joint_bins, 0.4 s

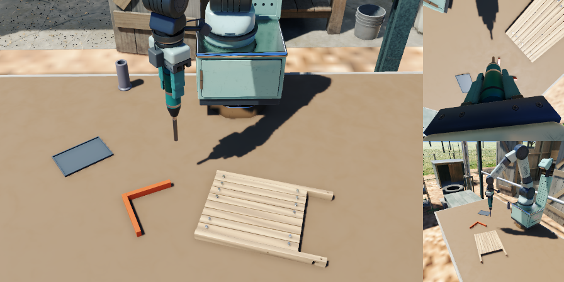R joints 2 14 -25 126 8 42 20, 329 -178 289, 0 0 -100, 79 61 0, 37. Camera 1209 -91 915, -74 0 -67, 1 100 0

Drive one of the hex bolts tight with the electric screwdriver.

104 148 148 132 134 104 140 0
